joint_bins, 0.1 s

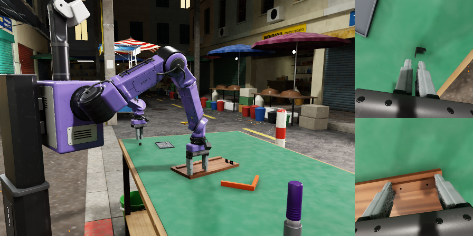R joints 128 22 9 98 -26 -41 -51, 509 -290 789, 0 1 -100, -99 15 0, 75. L joints 100 7 -13 37 35 -76 86, 662 360 806, 0 -1 -100, -99 17 0, 12. Torso joints 696. Base. Camera -356 -1067 1203, 68 71 -15, 72 -69 0

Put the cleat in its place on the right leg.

128 128 128 128 128 128 128 177 128 128 128 128 128 128 128 32 128 128 128 128
